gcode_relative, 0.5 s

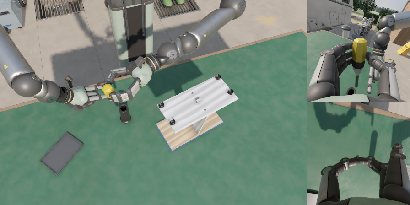R 357 -306 827, -15 52 -84, -4 85 53, 0, tips 0 -9 128, 23 86 142, 0 5 130, -23 86 142. L 461 -226 1030, 29 -95 -14, -94 -31 15, 26, tips 0 24 145, 23 -20 146, 0 -20 146, -23 -20 147. Base. Camera 863 -233 1634, -46 18 -87, 33 94 2

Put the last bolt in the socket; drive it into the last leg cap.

T1 G91 G1 X-1.1 Y7.9 Z20.9 A10.0 B20.3 C-25.0 S0.0
T2 G91 G1 X-0.4 Y-0.7 Z-0.9 A0.0 B0.0 C0.0 S11.5
